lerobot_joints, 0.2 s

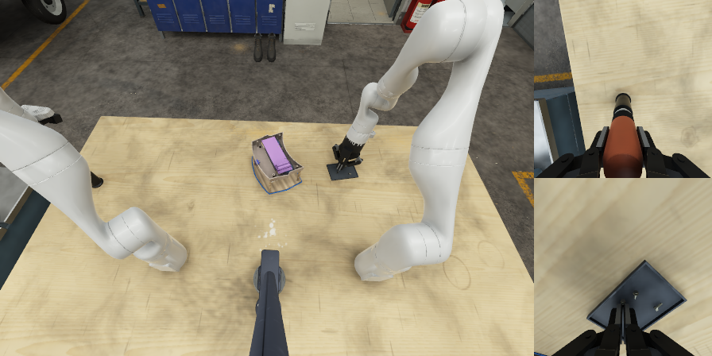R joints 7 41 9 108 -19 42 -22, 448 -278 30, -16 13 -98, -60 -80 0, 2. L joints -44 29 17 94 -9 59 69, 333 714 181, 0 1 -100, -10 -99 -1, 36. Camera -93 3 810, 51 2 -86, 5 -100 0
{"right_j1.pos": 7.3, "right_j2.pos": 41.3, "right_j3.pos": 8.5, "right_j4.pos": 108.2, "right_j5.pos": -19.5, "right_j6.pos": 42.1, "right_j7.pos": -21.7, "right_grip.pos": 2, "left_j1.pos": -43.6, "left_j2.pos": 29.0, "left_j3.pos": 16.8, "left_j4.pos": 93.5, "left_j5.pos": -9.3, "left_j6.pos": 58.6, "left_j7.pos": 69.2, "left_grip.pos": 43}

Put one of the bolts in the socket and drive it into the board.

{"right_j1.pos": 7.5, "right_j2.pos": 40.2, "right_j3.pos": 8.8, "right_j4.pos": 107.9, "right_j5.pos": -19.1, "right_j6.pos": 43.5, "right_j7.pos": -22.1, "right_grip.pos": 0, "left_j1.pos": -43.6, "left_j2.pos": 28.3, "left_j3.pos": 16.9, "left_j4.pos": 92.8, "left_j5.pos": -9.1, "left_j6.pos": 60.1, "left_j7.pos": 69.1, "left_grip.pos": 24}
